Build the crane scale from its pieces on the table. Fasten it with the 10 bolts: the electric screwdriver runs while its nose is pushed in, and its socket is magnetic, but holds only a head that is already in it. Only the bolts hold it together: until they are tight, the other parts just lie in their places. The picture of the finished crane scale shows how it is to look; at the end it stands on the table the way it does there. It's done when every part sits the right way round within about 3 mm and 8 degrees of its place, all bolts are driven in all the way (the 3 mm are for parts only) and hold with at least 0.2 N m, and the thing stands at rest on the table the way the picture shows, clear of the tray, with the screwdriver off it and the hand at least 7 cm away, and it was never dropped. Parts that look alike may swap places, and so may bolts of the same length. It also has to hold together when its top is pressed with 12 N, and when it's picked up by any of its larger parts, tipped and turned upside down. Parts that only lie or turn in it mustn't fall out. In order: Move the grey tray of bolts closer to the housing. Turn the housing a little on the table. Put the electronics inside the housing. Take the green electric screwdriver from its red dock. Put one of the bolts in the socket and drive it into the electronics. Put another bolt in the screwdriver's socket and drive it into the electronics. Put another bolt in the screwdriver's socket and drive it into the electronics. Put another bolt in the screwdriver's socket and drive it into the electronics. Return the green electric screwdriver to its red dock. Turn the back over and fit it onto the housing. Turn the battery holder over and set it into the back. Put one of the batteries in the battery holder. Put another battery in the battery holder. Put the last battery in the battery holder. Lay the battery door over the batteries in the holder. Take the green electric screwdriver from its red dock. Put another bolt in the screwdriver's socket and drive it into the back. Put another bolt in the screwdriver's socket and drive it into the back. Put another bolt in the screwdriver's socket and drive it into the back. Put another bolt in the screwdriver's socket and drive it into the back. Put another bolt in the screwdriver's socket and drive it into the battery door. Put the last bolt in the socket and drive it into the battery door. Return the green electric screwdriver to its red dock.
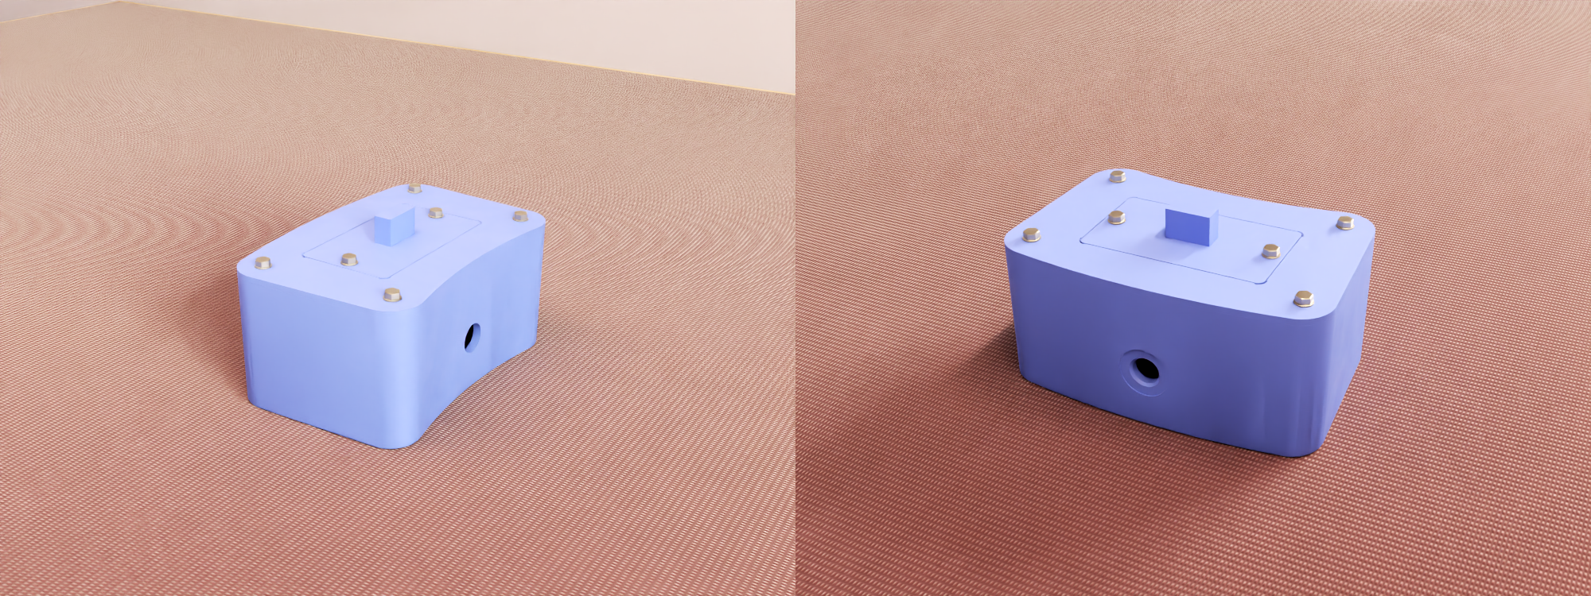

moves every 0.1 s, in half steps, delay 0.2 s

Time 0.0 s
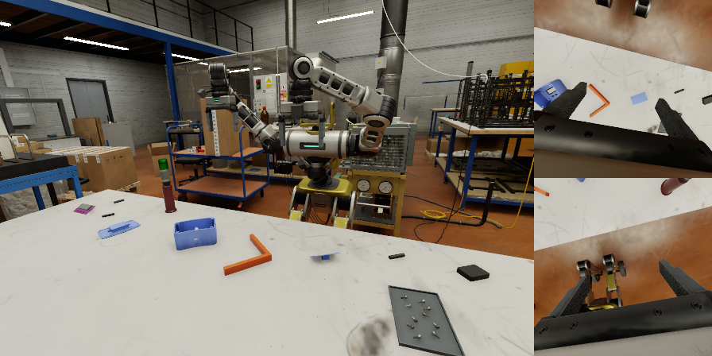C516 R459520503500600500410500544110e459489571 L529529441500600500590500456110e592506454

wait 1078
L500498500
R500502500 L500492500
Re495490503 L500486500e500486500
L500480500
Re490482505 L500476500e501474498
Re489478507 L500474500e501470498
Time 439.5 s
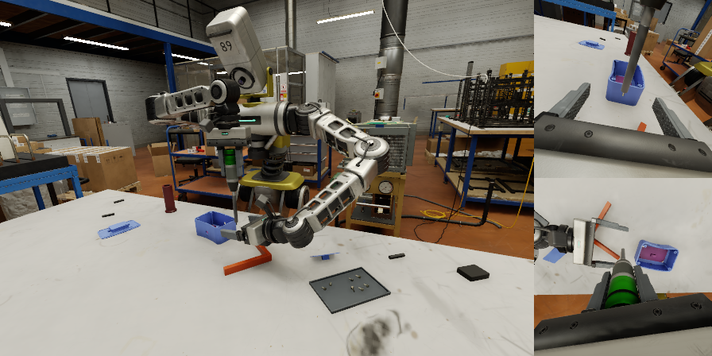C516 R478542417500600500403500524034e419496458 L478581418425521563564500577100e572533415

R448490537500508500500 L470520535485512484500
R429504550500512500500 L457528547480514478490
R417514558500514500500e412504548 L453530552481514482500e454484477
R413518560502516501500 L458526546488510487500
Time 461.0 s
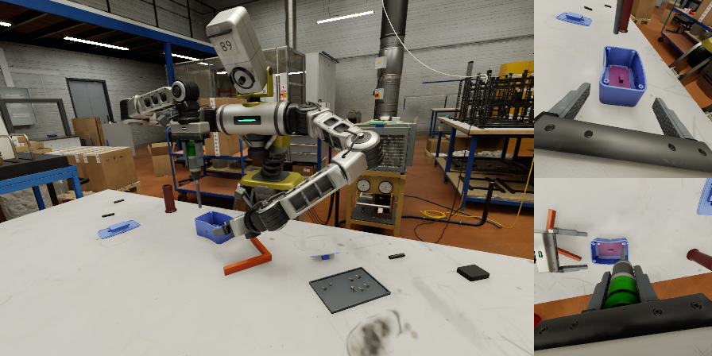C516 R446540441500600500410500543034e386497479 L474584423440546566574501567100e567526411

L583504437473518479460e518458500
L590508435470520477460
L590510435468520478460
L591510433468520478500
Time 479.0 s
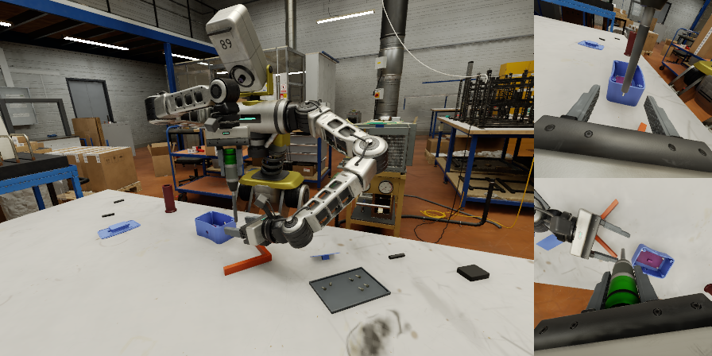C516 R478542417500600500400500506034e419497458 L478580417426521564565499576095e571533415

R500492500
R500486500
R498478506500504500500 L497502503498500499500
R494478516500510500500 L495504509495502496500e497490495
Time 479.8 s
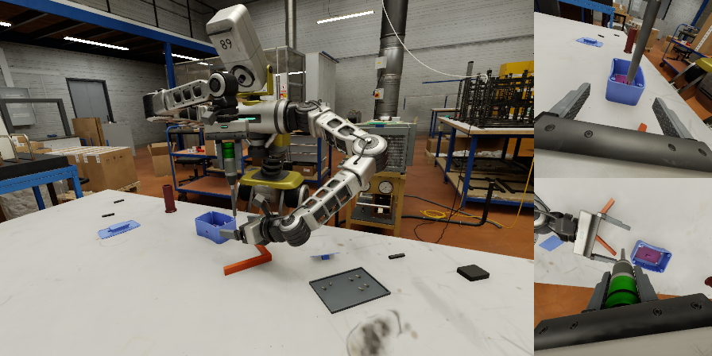C516 R475539422500600500401500517034e413495460 L475582421429528564567500574100e569531413

R477522551500530500500 L464524543488508487500
R486514532500518500500 L470520535
R495506515502510501500 L479516524498500499500
L488508514
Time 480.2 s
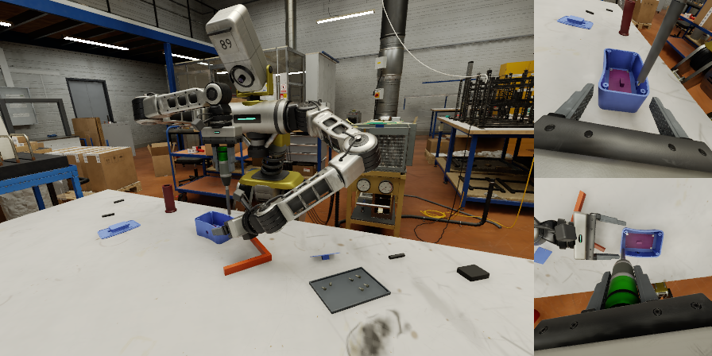C516 R470544434500600499408501540034e404497464 L467588430437542566572500569090e562530411

L495502506
R500498500 L499500502500500500460
L500500500500500500460
L502500501500500500460
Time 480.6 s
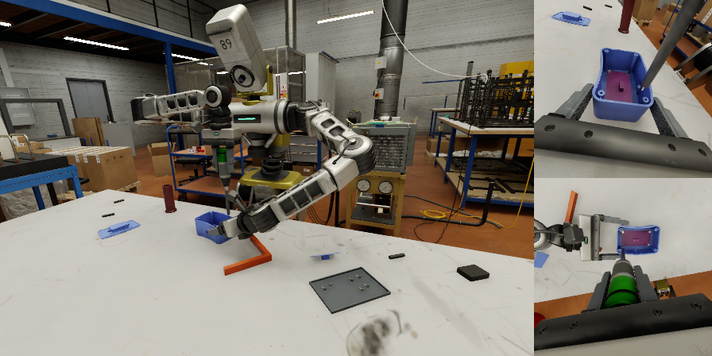C516 R469545435499600500410500543034e404497464 L465589433437542565572500569090e561531410

L502500501500500500490
L500500500500502500490
L500500500500502500490
hold
hold
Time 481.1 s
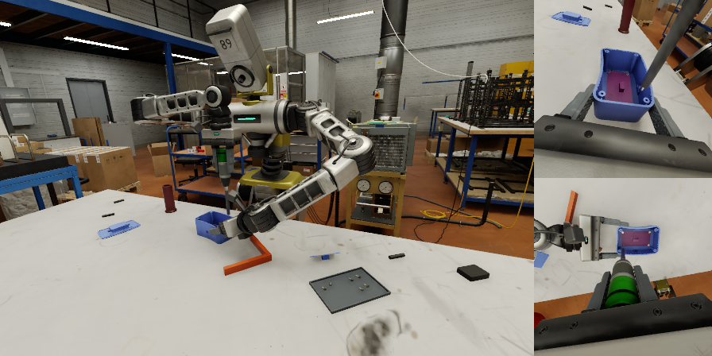C516 R469545435499600499410500543034e404497464 L465589433438542566572500569081e561531410

hold
hold
hold
hold
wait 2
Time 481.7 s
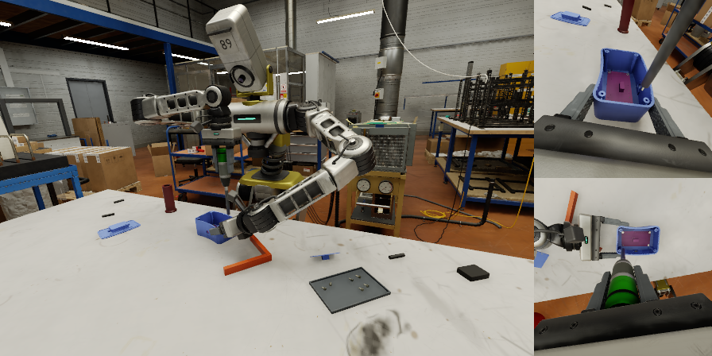C516 R469545435499600499410500543034e404497464 L465589433438542566572500569081e561531410

hold
hold
hold
hold
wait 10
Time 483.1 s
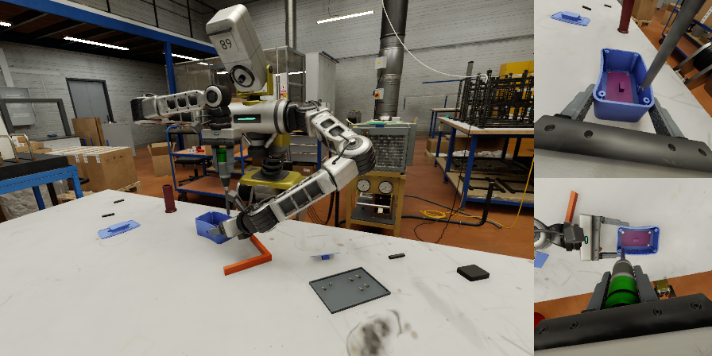C516 R469545435499600499410500543034e404497464 L465589433438542566572500569081e561531410

hold
hold
hold
hold
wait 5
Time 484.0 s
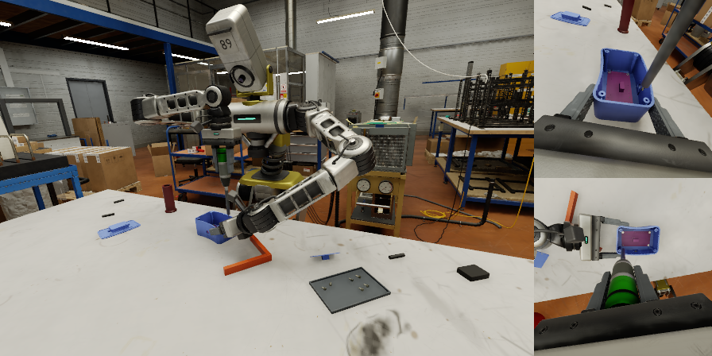C516 R469545435499600499410500543034e404497464 L465589433438542566573500569081e561531410

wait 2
R500500500 L500502500
R500502500 L500504500
R502512501 L500506500
R502524501
R500534500 L500508500
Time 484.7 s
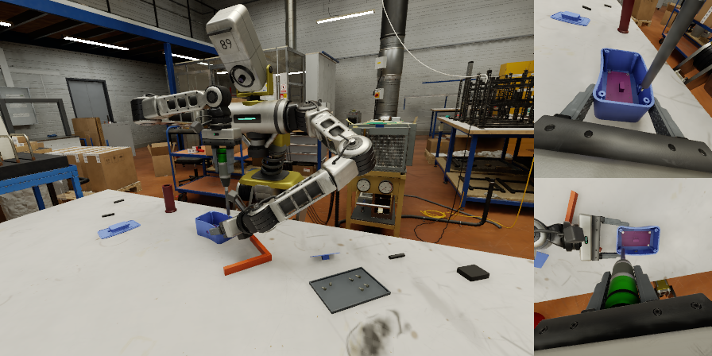C516 R470545435499600499410500543034e404498464 L465589433438542566573500569081e561531410

R498538499
R498536499
R498530499
R500520500
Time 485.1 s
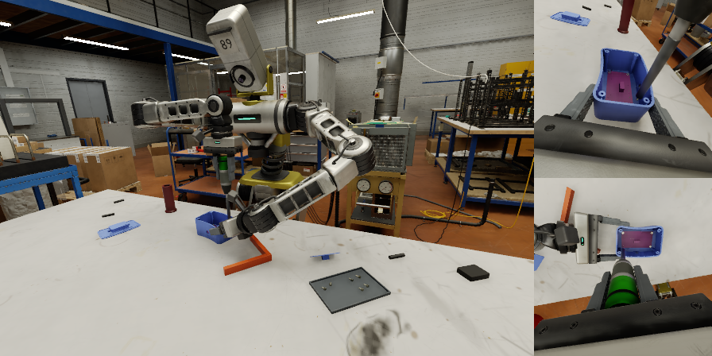C516 R470553436499600499410500543034e403502464 L465589433438542566573500569081e561531410

R500512500
R500506500
hold
hold
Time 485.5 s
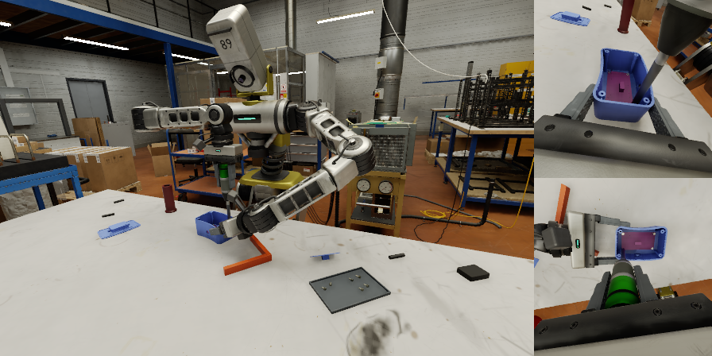C516 R470557436499600499410500543034e403504464 L465589433438542566573500569081e561531410

hold
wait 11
R500502497
R500506497
R500506500
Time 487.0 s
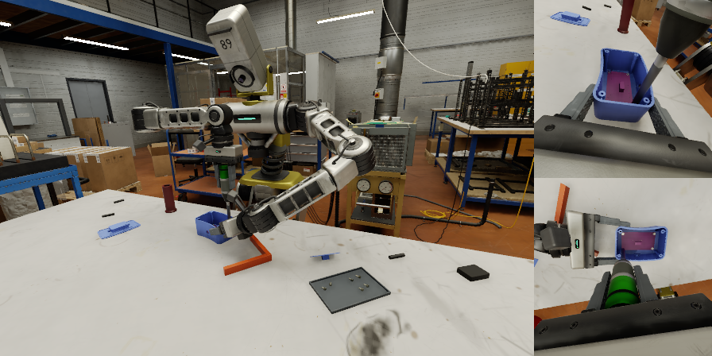C516 R470558435499600499410500543034e403504464 L465589433438542566573500569081e561531410

R500504500
hold
R498504499
R500504500
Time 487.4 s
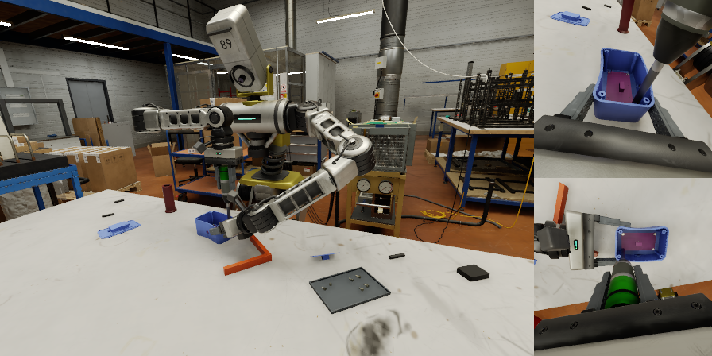C516 R470559435499600499410500543034e403505464 L465589433438542566573500569081e561531410

R500504500
R500504500
R500506500
R498508499
hold
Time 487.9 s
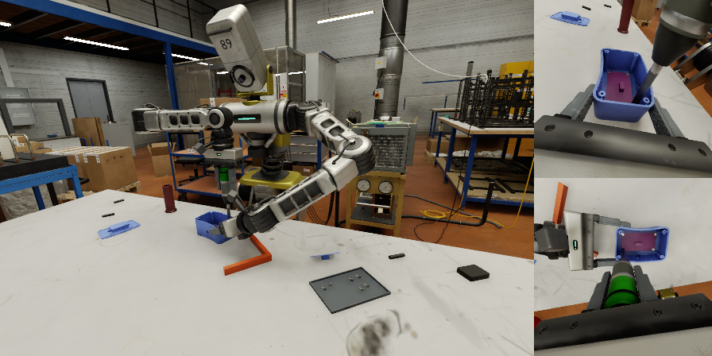C516 R470559435499600499410500543034e403505464 L465589433438542566573500569081e561531410

hold
R500508500
hold
hold
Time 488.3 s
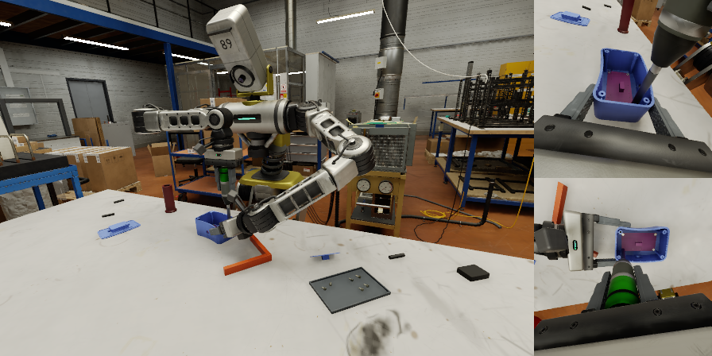C516 R470560435499600500410500543034e403505464 L465589433438542566573500569081e561531410

hold
R498508499
hold
hold
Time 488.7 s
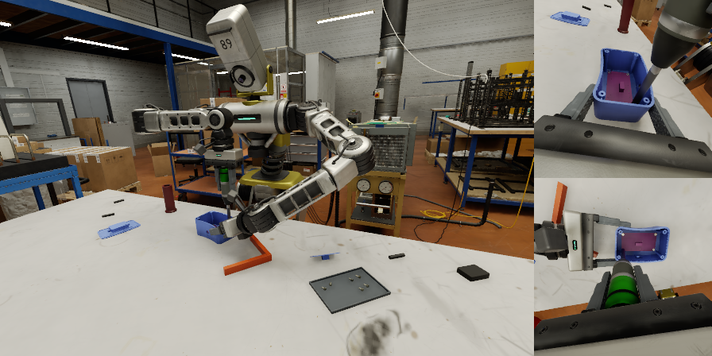C516 R470560435499600499410500543034e403505464 L465589433438542566573500569081e561531410

hold
R500508500
hold
hold
